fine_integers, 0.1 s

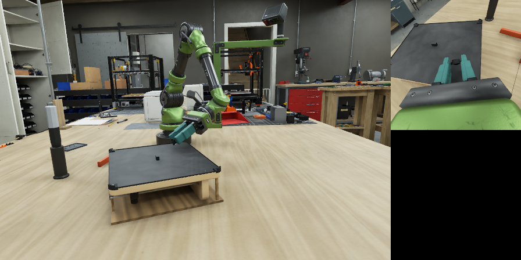R 367 56 115, 53 -70 -47, -80 -60 0, 27. Camera 1141 149 301, -98 -4 -20, -3 100 -3
36699,5568,11454,21153,-10547,12678,2671

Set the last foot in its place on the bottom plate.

36679,5473,10956,21184,-10534,12661,2392
